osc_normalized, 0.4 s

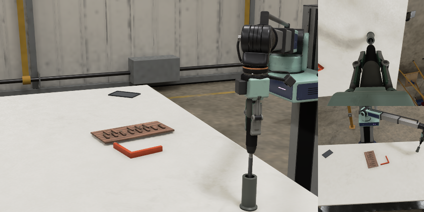R 657 771 228, 1 1 -100, 14 99 1, 29. Base. Camera 1272 1816 601, -31 -91 -26, -95 33 -1

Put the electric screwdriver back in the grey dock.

[0.002, -0.006, -0.296, 0.000, 0.000, 0.000, 1.00, 0.000, 0.000, 0.000]
